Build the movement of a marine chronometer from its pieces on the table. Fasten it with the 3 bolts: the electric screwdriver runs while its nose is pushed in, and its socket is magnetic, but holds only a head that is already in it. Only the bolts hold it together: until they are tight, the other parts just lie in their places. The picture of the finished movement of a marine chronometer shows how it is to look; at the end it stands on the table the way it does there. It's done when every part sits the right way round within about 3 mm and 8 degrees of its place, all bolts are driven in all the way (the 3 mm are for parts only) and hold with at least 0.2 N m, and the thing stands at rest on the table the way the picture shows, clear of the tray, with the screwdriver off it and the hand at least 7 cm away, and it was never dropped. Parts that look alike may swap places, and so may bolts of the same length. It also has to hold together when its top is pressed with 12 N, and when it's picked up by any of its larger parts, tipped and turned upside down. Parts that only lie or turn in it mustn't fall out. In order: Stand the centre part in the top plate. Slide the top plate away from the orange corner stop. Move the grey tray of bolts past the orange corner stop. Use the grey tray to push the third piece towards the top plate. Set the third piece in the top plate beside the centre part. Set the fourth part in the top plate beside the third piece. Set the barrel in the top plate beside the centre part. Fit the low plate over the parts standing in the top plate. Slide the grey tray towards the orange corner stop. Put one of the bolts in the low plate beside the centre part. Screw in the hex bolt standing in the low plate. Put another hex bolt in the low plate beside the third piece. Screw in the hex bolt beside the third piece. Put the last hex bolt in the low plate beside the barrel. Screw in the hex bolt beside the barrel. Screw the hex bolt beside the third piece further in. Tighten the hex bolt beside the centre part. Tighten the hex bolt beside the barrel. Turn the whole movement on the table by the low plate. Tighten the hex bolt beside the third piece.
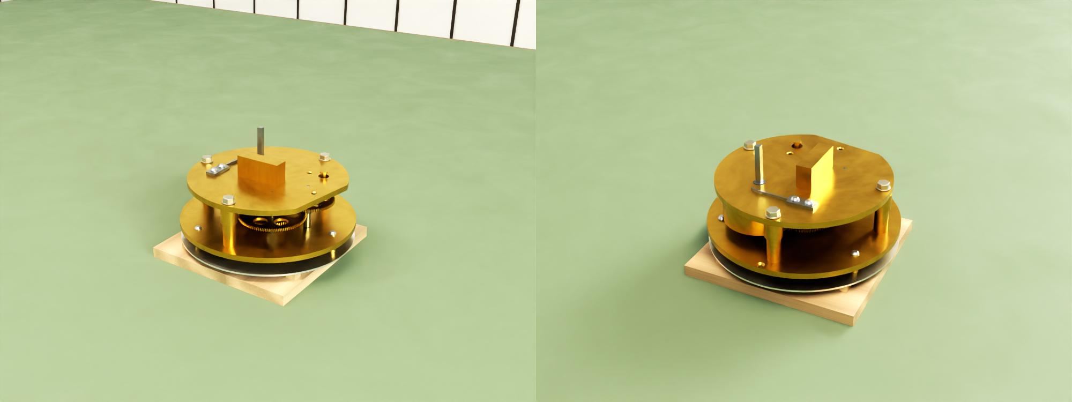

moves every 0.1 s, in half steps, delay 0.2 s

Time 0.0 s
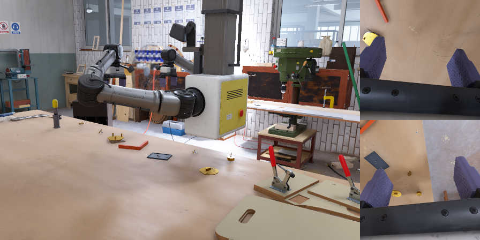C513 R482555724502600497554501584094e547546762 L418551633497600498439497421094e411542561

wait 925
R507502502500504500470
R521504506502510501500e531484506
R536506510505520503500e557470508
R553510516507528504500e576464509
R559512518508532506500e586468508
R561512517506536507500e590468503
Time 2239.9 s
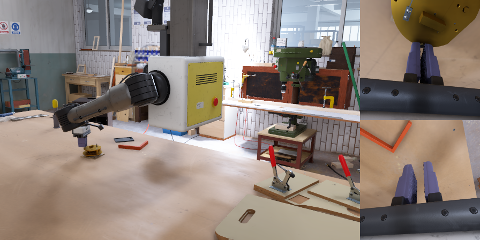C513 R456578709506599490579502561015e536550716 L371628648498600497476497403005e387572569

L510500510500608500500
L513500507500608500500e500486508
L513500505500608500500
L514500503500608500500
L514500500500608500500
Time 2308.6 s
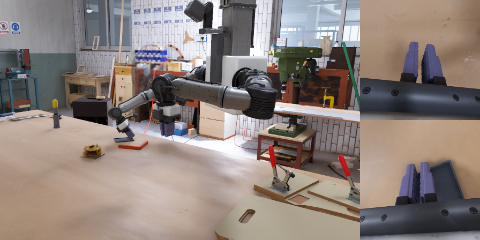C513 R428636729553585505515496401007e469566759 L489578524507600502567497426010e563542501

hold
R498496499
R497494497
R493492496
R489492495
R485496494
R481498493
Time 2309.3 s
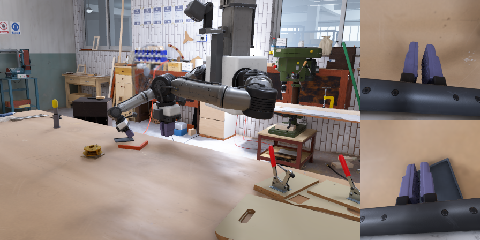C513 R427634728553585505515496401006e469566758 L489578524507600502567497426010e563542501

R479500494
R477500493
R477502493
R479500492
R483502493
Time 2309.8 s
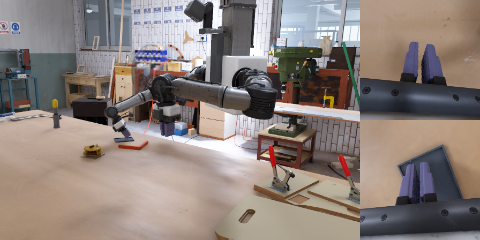C513 R422634727553585504515496401006e466567754 L489578524507600502567497426010e563542501

R488504497
R492506498
R496506499
R498506499
R498506499500500500514
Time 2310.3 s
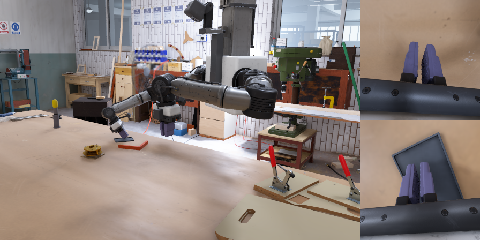C513 R419635725553585504515496401006e463569750 L489578524507600502567497426010e563542501

R498504499500500500504
R500500500
R500492500
R502484501
R504480499501502504500
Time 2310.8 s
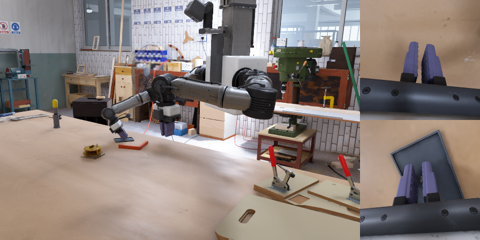C513 R418636725553585505515496401016e463569749 L489578524507600502567497426010e563542501

R511480499502504509500
R519484499502506515500e521476542
R524490496500508521500
R518496497501510527500
R505500497501510532500
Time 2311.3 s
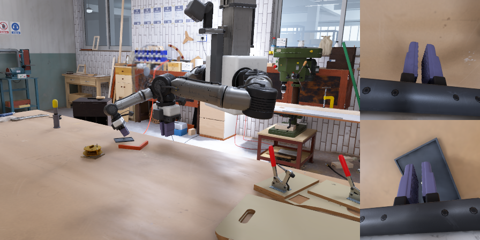C513 R421631725546589504512498401010e466566755 L489578524507600502567497426010e564542501

R494500498501512534500
R494500498501512534500
R494502500501512534500
R496504501499512531503
R496506501498510529500
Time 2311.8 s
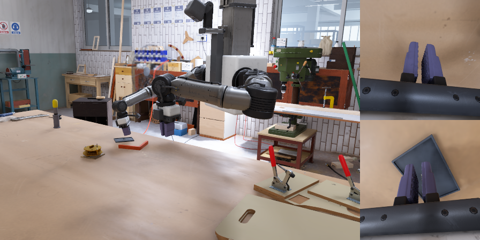C513 R422631724521598502503501400010e473560766 L489578524507600502567497426010e564542501

R494510498499508525500
R496514499499506516500
R498516499
R499518502501500502500
R499518502
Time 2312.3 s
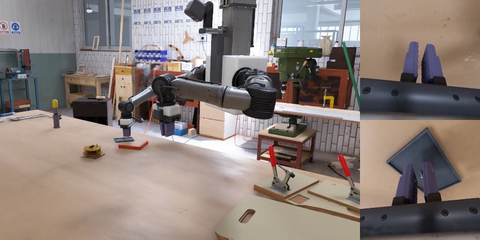C513 R421633724498600501494501400013e478558771 L489578524507600502567497426010e564542501

R500512500
R500504500
hold
hold
hold
hold
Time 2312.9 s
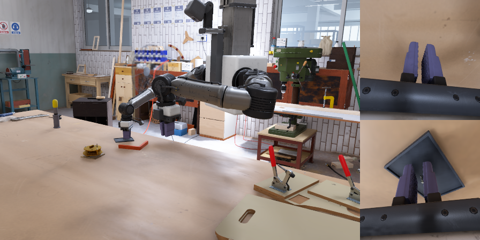C513 R421637724497600501494501400013e478559770 L489578524507600502567497426010e564542501

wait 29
R500500500500500500503
R499502502
R501504502
R503504503
R503506503500500500495
R501506502
R500506500
R500506500
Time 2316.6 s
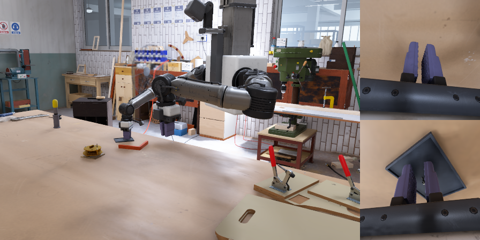C513 R422638725497600501494501400016e478560770 L489578524507600502567497426010e564542501

R500506500
R500506500
R500506500
R500506500500500500497
hold
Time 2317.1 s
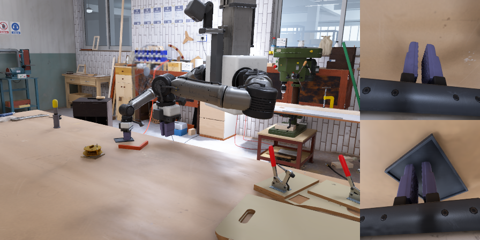C513 R422639725497600501494501400011e478560770 L489578524507600502567497426010e564542501

R502506501500500500497
hold
R502504499
R502496499
R502488501
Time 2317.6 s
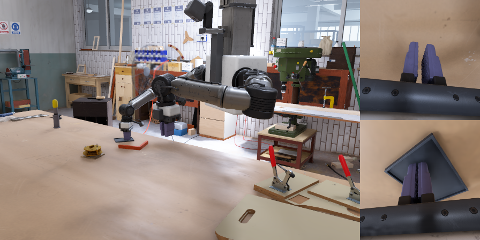C513 R421639725496600501494501400002e478560770 L489578524507600502567497426010e564542501

R500480500500500500505
R498480501
hold
hold
hold
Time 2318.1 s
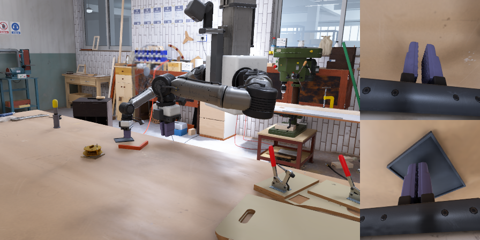C513 R422636725497600501494501400002e479559771 L489578524507600502567497426010e564542501

hold
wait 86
R500498500 L500500500500500500504
R501486498 L498502506500506500500
R501470498 L496506515502514501500
R499462481495496503500 L494510527504524501500
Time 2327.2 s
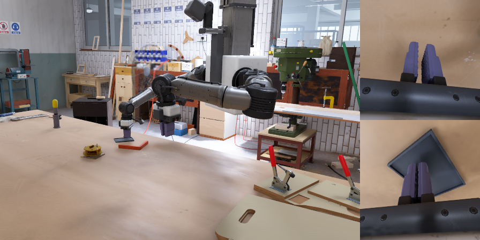C513 R422636725497600501494501400002e479559771 L489578524507600502567497426010e564542501

R497464453488488505500 L492514535503532503500
R494470426483480508500 L493516540503536503500
R491472408479476508500 L493514538503538503500
R495474401476474510500e479508479 L493514540503538503500
R500478406476474512500 L492516541503538503500
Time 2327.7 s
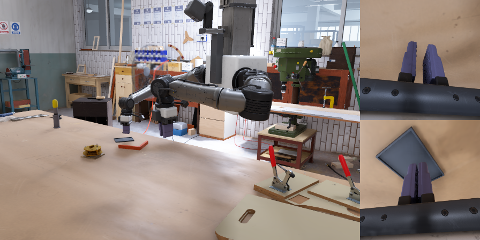C513 R421628719494600496500496400002e478557771 L487581531506600503552499414014e560543502

R508484413477474514500 L494516544503536503500
R516488415477476516500 L496516543503536503500
R524490415477476516500 L495516540503538503500
R530488419478476519500 L493514540505538504500
R533490422478476519500 L493514540505536504500
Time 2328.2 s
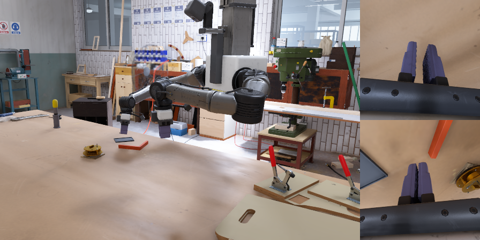C513 R421623694487595473525477406002e474560766 L484585542505600504519503402014e555546504

R537492423478476519500 L495516540503536503500
R536492425479476521500 L495516540503538503500
R536488427479478523500 L492514541503538503500
R536488425479480523500 L492512541503536503500e474504511
R536490425481480524500 L495514540505536504500
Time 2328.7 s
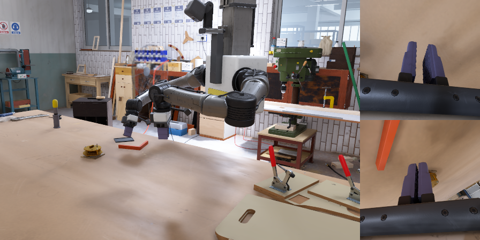C513 R428621673480585451549466420002e473565763 L482589553504600506485506401014e549550506

R539492424481480524500 L495514538505538504500
R539490424480480526500 L495514540503538503500
R538490426482482526500 L492514541503536505500
R536490427482484528500 L492516541505536506500
R538492426482484528500 L493516540505538506500
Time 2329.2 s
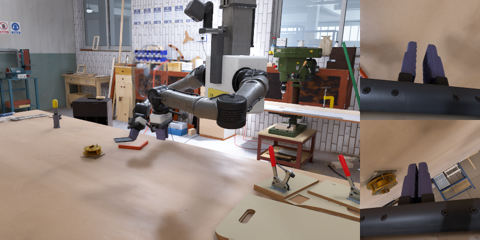C513 R439618650473567431573467440002e472574758 L479593566503600508449509415014e542552509

R542492427482484528500 L493516540505538506500
R547494432483486530500 L491516539503536505500
R551500438483488530500 L490516541503536505500
R559502440483488530500 L493516540503538505500
R568504443483488530500 L495514540505538504500
